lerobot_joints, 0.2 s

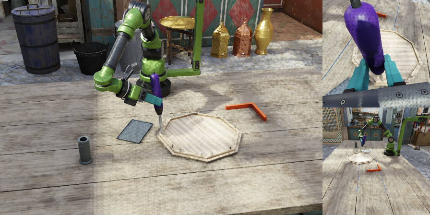R joints 20 39 -12 91 -90 -124 -125, 378 -44 914, -15 85 -51, 89 34 31, 33. Camera 1481 -205 1527, -86 14 -50, 16 99 1
{"j1.pos": 20.3, "j2.pos": 39.2, "j3.pos": -12.1, "j4.pos": 91.2, "j5.pos": -90.1, "j6.pos": -124.2, "j7.pos": -125.0, "grip.pos": 36}

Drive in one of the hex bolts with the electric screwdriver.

{"j1.pos": 20.3, "j2.pos": 39.4, "j3.pos": -12.1, "j4.pos": 91.2, "j5.pos": -90.1, "j6.pos": -124.2, "j7.pos": -125.1, "grip.pos": 1}
